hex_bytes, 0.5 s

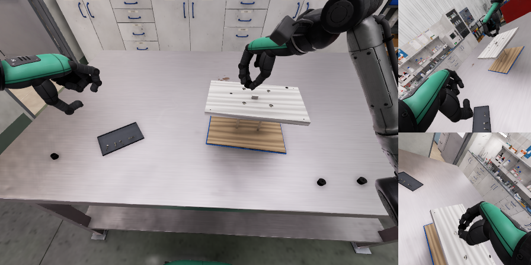R 127 246 386, -10 99 8, -50 -12 86, 11, tips 15 34 124, 23 59 125, 6 60 125, -10 43 56, -22 42 51. L -248 238 310, 21 94 27, -58 34 -74, 18, tips 17 -24 106, 17 -70 108, 6 -44 74, -10 -40 66, -21 -39 60. Base. Head 3 39. Camera 490, -1 75 66, 100 1 0

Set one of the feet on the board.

2AC7AC80B8BF7B5872FFF800800800800800800800800800800800800800800800800800800800800800D03800800800800800800800800800800800800800800800800800800800800
